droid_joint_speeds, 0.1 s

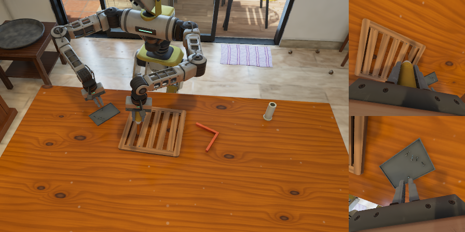R joints 85 45 -101 101 -89 70 13, 433 -161 54, -4 17 -99, 67 -73 -15, 10. L joints 95 27 -88 68 -84 89 -118, 558 138 192, 4 -11 -99, 35 -93 12, 31. Torso joints 356. Base. Camera 1267 555 1171, -61 -21 -77, -32 95 0

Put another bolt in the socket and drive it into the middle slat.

[0.03, -0.18, -0.12, 0.04, -0.26, 0.22, 0.97, 0.91, 0.01, -0.20, -0.17, -0.72, -0.09, 0.13, -0.53, 0.81, -0.009, 0.000, 0.000, 0.00]
